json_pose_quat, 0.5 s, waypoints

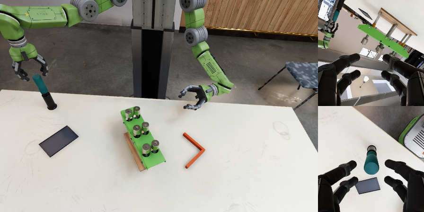R 421 -516 991, 0 -1 -100, -59 81 -1, 53, tips 18 -34 146, 18 34 146, -18 35 146, -18 -35 146. L 458 184 917, 50 -87 0, 75 43 -50, 42, tips 18 29 147, 18 -29 147, -18 -29 146, -18 29 147. Base. Camera 1100 26 1591, -66 4 -75, -2 100 7
{"right": {"position": [0.421, -0.516, 0.991], "rotation": [0.000, -0.312, 0.950, -0.006], "gripper": 0.053, "thumb": [0.018, -0.034, 0.146], "index": [0.018, 0.034, 0.146], "middle": [-0.018, 0.035, 0.146], "ring": [-0.018, -0.035, 0.146]}, "left": {"position": [0.458, 0.184, 0.917], "rotation": [0.498, 0.184, 0.685, -0.500], "gripper": 0.042, "thumb": [0.018, 0.029, 0.147], "index": [0.018, -0.029, 0.147], "middle": [-0.018, -0.029, 0.146], "ring": [-0.018, 0.029, 0.147]}, "base": [0.000, 0.000, 0.000]}

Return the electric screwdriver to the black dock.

{"right": {"position": [0.421, -0.516, 0.999], "thumb": [0.018, -0.035, 0.146]}, "left": {"thumb": [0.018, 0.028, 0.147], "ring": [-0.018, 0.030, 0.147]}, "base": [0.001, 0.000, 0.000]}
